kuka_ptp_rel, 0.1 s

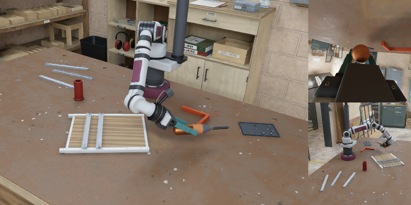R joints -24 68 69 27 96 6, 313 359 70, -59 64 -49, -70 -71 -8, 37. Camera 1260 739 690, -77 -44 -46, -52 85 6

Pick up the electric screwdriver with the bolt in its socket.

PTP_REL {A1 0.30, A2 -4.02, A3 2.55, A4 -0.39, A5 -0.37, A6 -2.05}
GRIP(0.1)
